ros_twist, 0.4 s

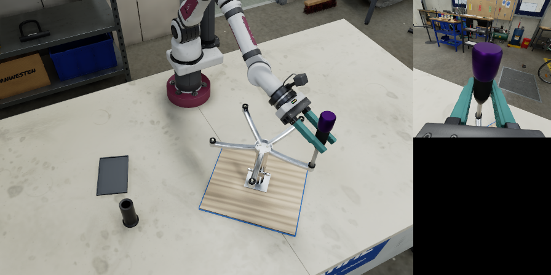R 624 102 304, 88 30 -37, 32 -95 1, 31. Camera 1041 -421 1014, -59 28 -75, 43 90 0

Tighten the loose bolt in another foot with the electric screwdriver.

twist: {linear: {x: 0.001, y: 0.000, z: -0.001}, angular: {x: 0.00, y: 0.00, z: 0.00}}
gripper: {position: 0.000}
